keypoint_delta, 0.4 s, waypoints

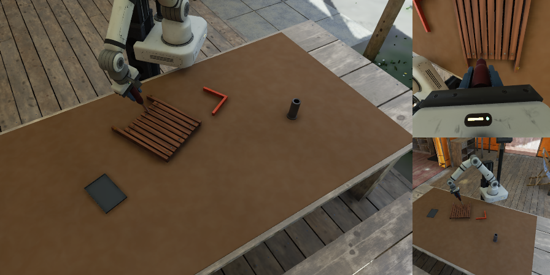R -282 901 939, 17 95 26, -52 32 -79, 34. Base. Camera 1849, 0 78 62, 100 -1 0

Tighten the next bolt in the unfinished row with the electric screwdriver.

R564478590448527421482495474 B500500500
